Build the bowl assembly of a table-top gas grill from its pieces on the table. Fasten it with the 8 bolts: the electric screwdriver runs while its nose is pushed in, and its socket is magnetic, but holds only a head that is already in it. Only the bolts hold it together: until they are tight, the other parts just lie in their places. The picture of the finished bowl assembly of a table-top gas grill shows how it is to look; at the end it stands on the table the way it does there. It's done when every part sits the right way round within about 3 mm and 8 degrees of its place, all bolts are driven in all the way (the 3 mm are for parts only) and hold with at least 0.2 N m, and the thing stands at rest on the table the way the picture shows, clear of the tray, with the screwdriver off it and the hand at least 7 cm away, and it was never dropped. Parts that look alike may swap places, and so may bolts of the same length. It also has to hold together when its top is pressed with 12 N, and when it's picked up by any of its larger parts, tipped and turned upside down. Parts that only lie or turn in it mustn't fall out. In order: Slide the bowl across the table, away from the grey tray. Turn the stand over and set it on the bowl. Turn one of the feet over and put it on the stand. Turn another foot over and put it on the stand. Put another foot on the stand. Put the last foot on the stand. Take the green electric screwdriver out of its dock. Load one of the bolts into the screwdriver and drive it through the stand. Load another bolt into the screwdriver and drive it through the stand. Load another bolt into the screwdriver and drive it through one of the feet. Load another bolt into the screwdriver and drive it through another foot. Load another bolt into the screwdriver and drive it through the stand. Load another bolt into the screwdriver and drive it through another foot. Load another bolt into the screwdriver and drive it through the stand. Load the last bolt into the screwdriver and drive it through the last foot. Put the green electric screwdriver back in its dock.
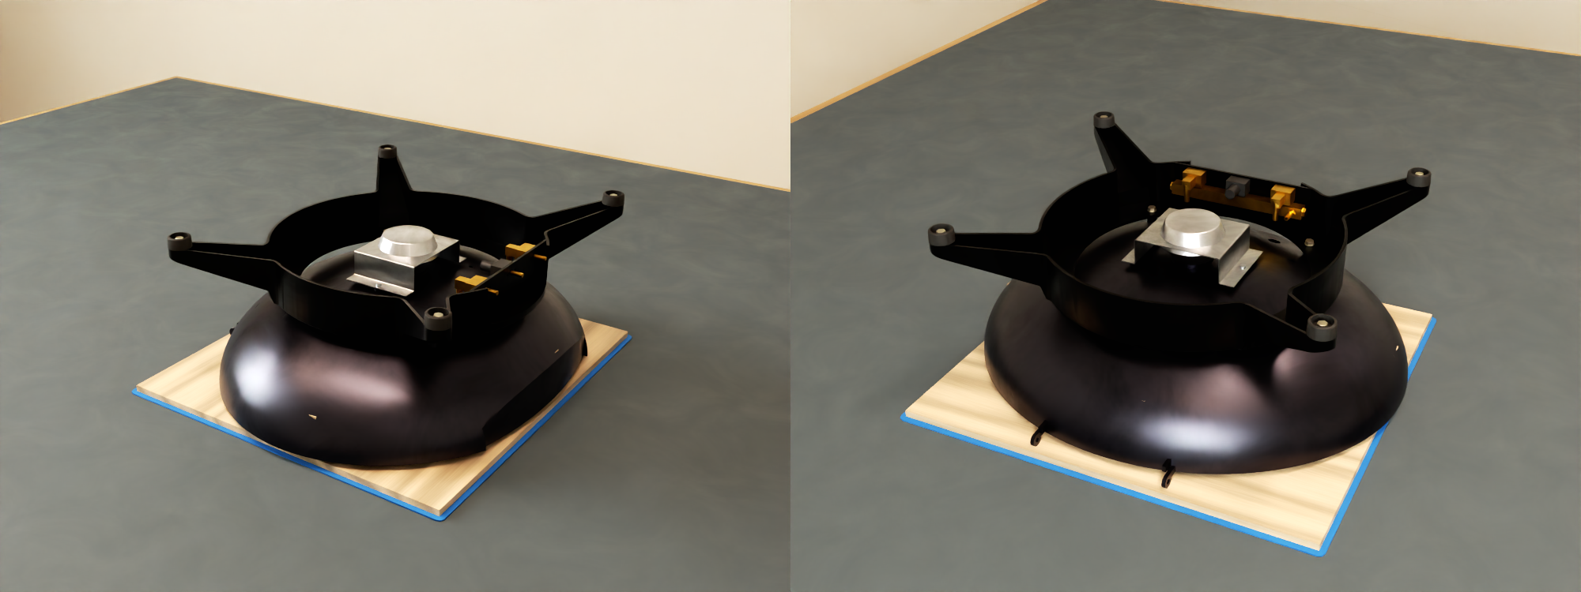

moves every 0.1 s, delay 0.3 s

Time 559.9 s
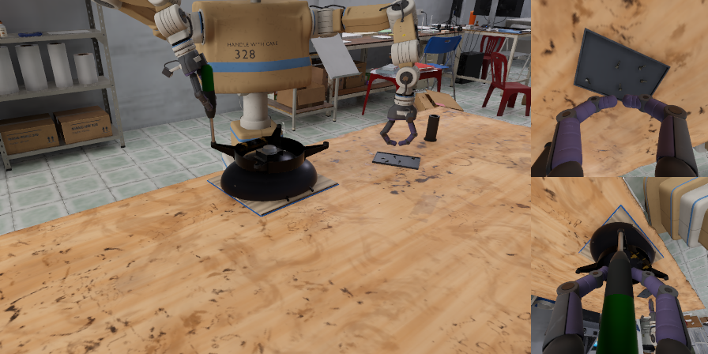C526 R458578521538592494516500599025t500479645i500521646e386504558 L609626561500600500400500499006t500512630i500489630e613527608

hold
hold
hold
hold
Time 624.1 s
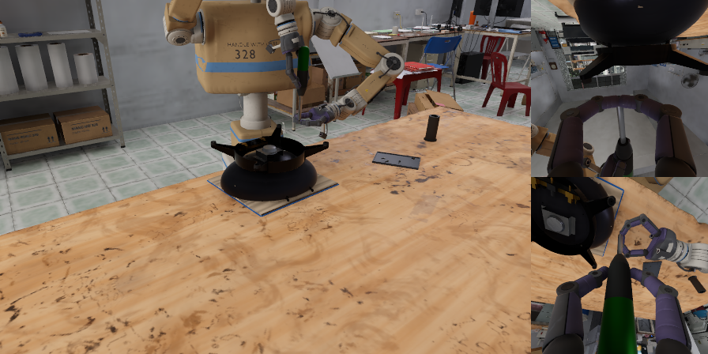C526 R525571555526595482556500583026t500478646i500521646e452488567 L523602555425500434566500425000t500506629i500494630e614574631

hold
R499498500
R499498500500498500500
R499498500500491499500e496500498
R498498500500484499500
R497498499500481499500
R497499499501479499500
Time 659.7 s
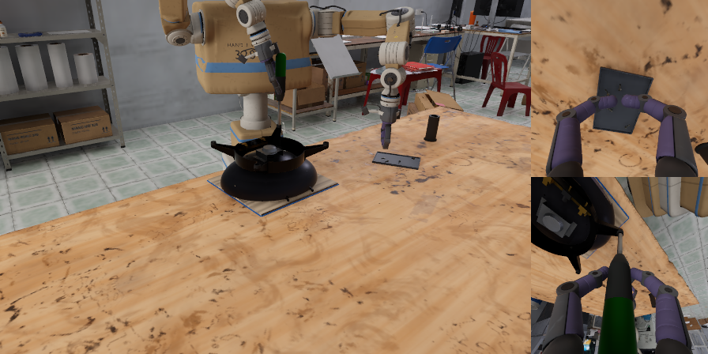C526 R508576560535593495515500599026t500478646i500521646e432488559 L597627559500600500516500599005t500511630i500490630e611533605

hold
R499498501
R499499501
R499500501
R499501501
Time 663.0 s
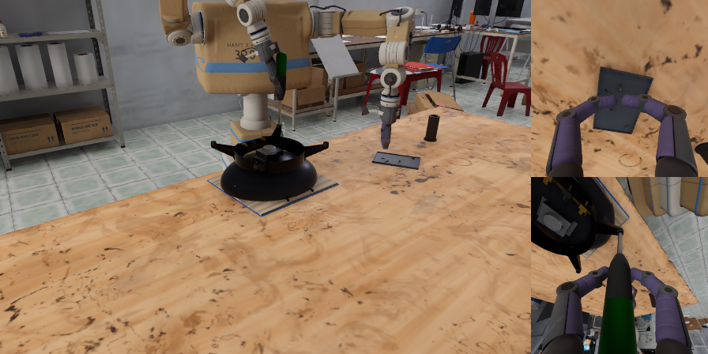C526 R508576560535593495515500599026t500478646i500521646e432488559 L597627559500600500516500599005t500511630i500490630e611532605

hold
hold
hold
hold
hold
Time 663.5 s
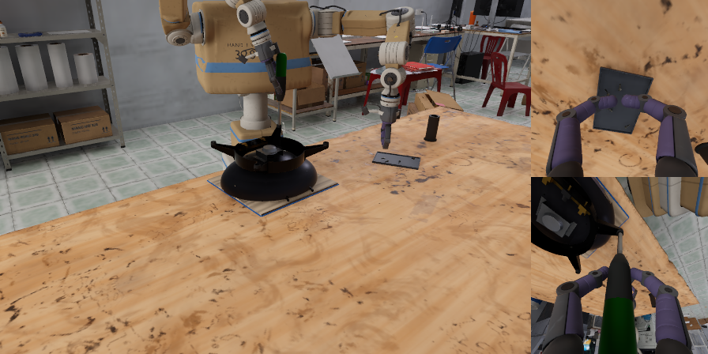C526 R508576560535593495515500599026t500478645i500521646e432488559 L597627559500600500516500599005t500511630i500490630e611533605

hold
hold
hold
hold
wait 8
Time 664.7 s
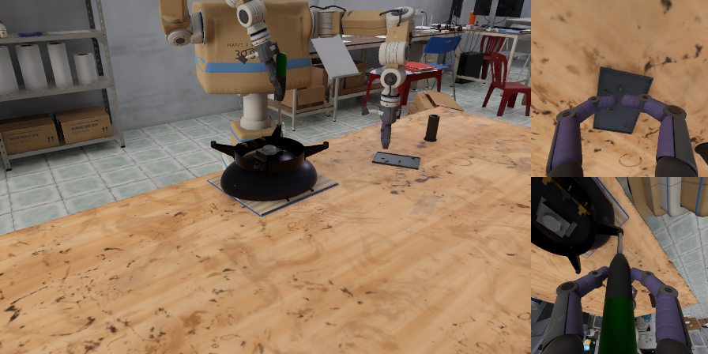C526 R508576560535593495515500599026t500478645i500521646e432488559 L597627559500600500516500599005t500511630i500490630e611533605

hold
R499501501
R499502501
R499502501
R499502501
R498503501
hold
R498502501
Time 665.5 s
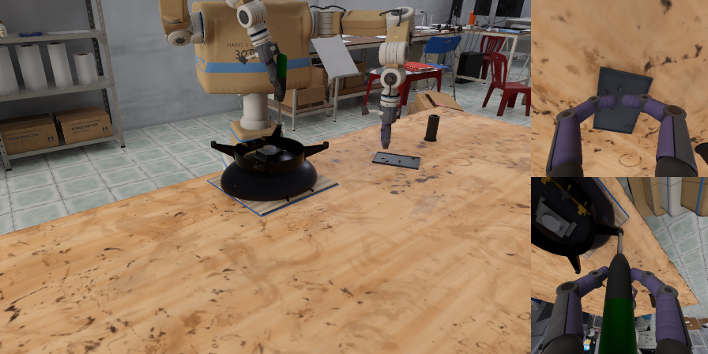C526 R508577560535593495515500599026t500478645i500521646e432488559 L597627559500600500516500599005t500511630i500490630e611533605

hold
Ri500462480
R498502501
hold
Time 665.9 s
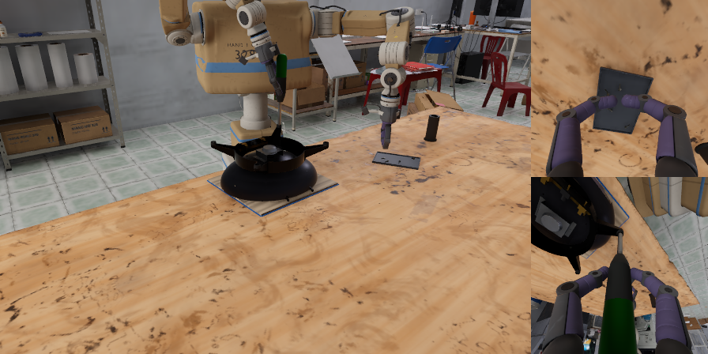C526 R508577560536593494515500599026t500479645i500521646e432489558 L597627559500600500516500599005t500511630i500490630e611533605

hold
R497502501
hold
R497503501
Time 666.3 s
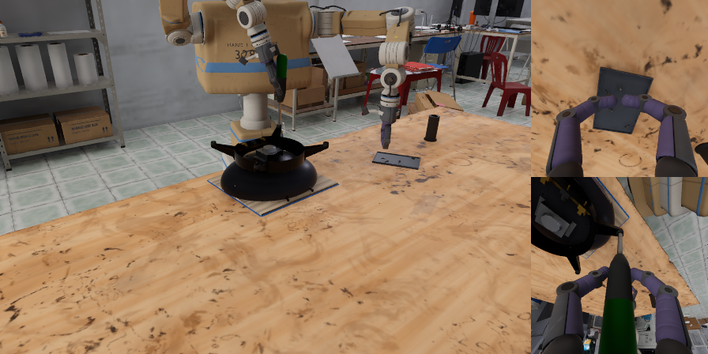C526 R508577560536593494515500599026t500479645i500521646e432489558 L597627559500600500516500599005t500511630i500490630e611533605

R497503501
hold
R497502501
hold
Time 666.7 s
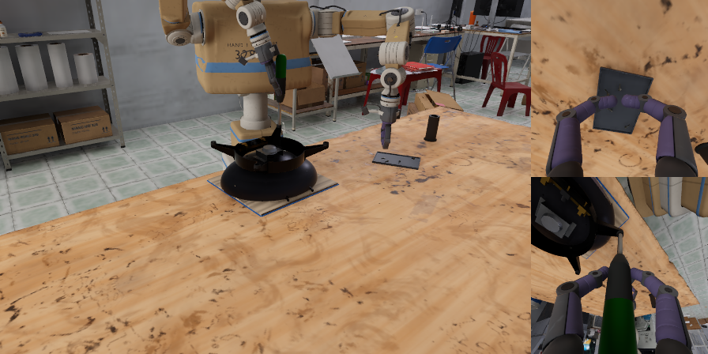C526 R508578560536593494515500599026t500479645i500521646e432489558 L597627559500600500516500599005t500511630i500490630e611533605

hold
R498502501
hold
hold
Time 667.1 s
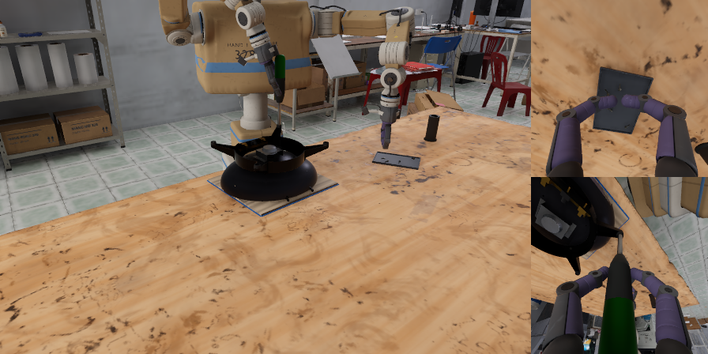C526 R508578560536593495515500599026t500479645i500521646e432489558 L597627559500600500516500599005t500511630i500490630e611533605

hold
R499502501
hold
hold
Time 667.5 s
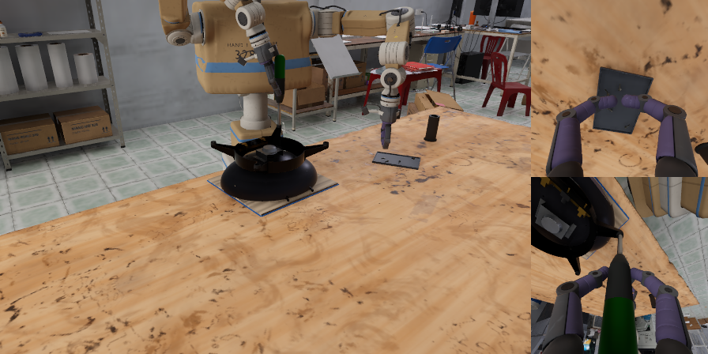C526 R507578560536593495515500599026t500479645i500521646e432489558 L597627559500600500516500599005t500511630i500490630e611533605

R498502501
hold
Rt500527488
hold
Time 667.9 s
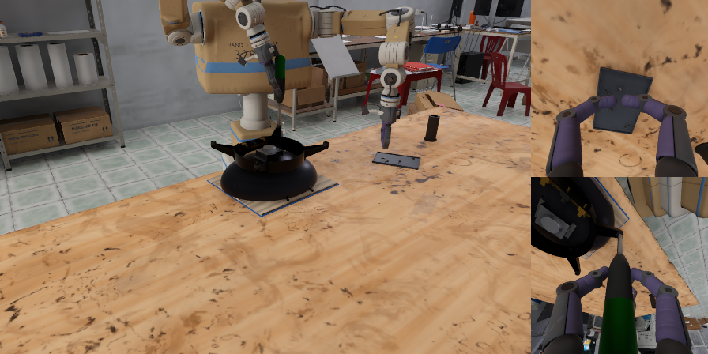C526 R508578560536593495515500599026t500479645i500521646e432489558 L597627559500600500516500599005t500511630i500490630e611533605

hold
hold
hold
hold
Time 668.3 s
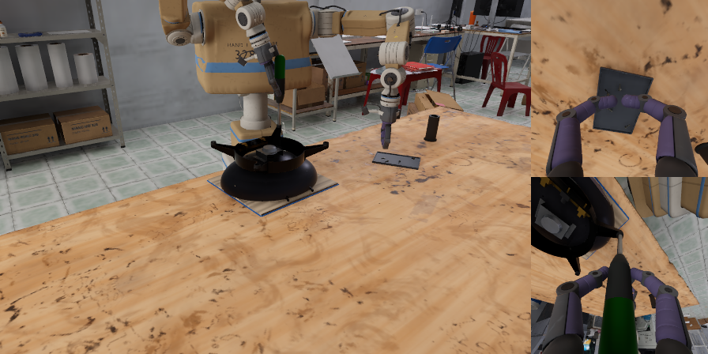C526 R507578560536593494515500599026t500479645i500521646e432489558 L597627559500600500516500599005t500511630i500490630e611533605

hold
hold
hold
hold
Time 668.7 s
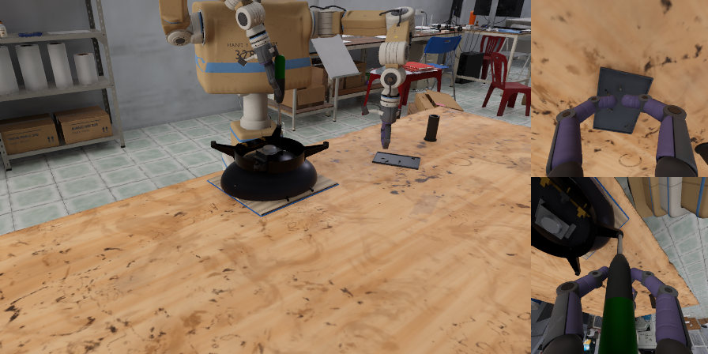C526 R507578560536593494515500599026t500479645i500521646e432489558 L597627559500600500516500599005t500511630i500490630e611533605

hold
hold
hold
hold
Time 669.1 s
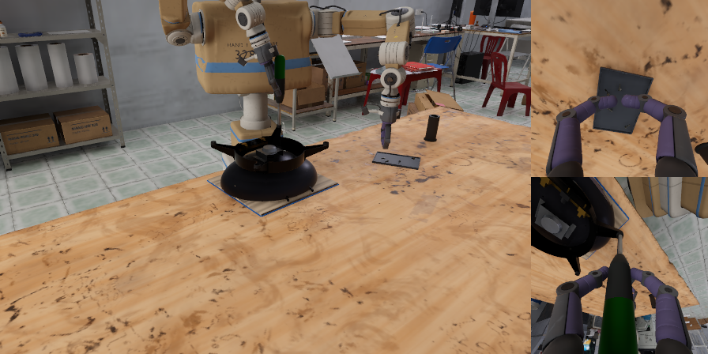C526 R507578560536593495515500599026t500479645i500521646e432489558 L597627559500600500516500599005t500511630i500490630e611533605

hold
hold
hold
hold
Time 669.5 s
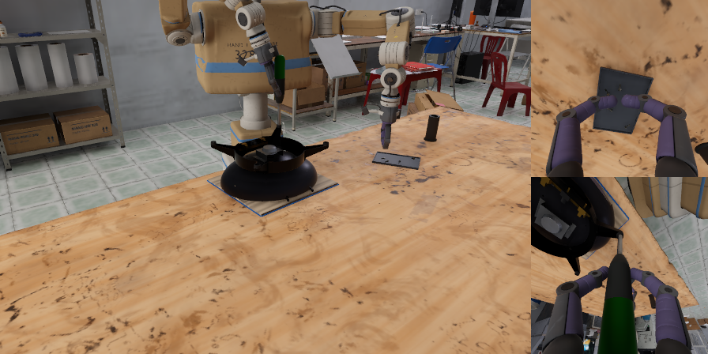C526 R507578560536593495515500599026t500478646i500521646e432489558 L597627559500600500516500599005t500511630i500490630e611533605

hold
hold
hold
hold
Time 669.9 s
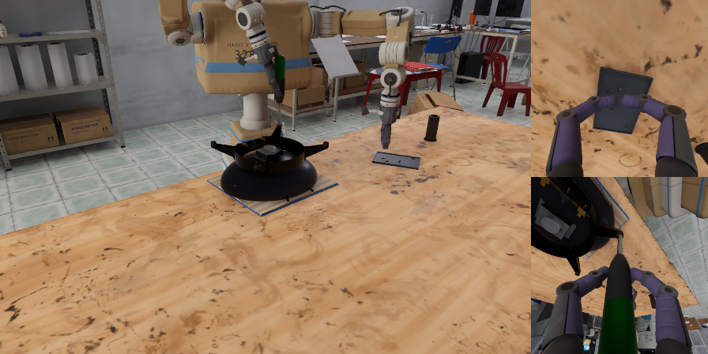C526 R507578560536593494515500599026t500478646i500521646e432489558 L597627559500600500516500599005t500511630i500490630e611533605

hold
hold
hold
hold
